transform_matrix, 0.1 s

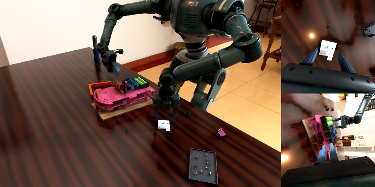R 446 -142 119, 12 92 -38, 5 37 93, 11. L 459 249 37, 0 0 -100, -76 65 0, 66. Base. Camera 1030 791 634, -54 -67 -51, -78 62 0
right matrix: -0.991 0.052 0.123 0.446 0.134 0.371 0.919 -0.142 0.002 0.927 -0.375 0.119; gripper: 0.011
left matrix: -0.652 -0.758 0.000 0.459 -0.758 0.652 0.001 0.249 -0.001 0.001 -1.000 0.037; gripper: 0.066
base: 0.000 0.000 0.000

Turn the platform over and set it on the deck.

left matrix: -0.657 -0.754 -0.005 0.461 -0.754 0.657 -0.004 0.247 0.006 0.001 -1.000 0.021
